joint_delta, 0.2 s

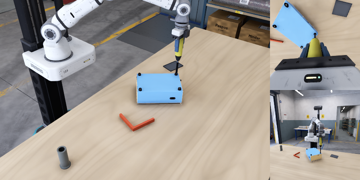R joints -35 49 60 0 71 32, 626 394 267, 0 -1 -100, -4 100 -1, 38. Torso joints 532. Base. Camera 1318 -759 978, -53 60 -60, 75 66 0

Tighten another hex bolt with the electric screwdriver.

R501501497503501497490 B500500500
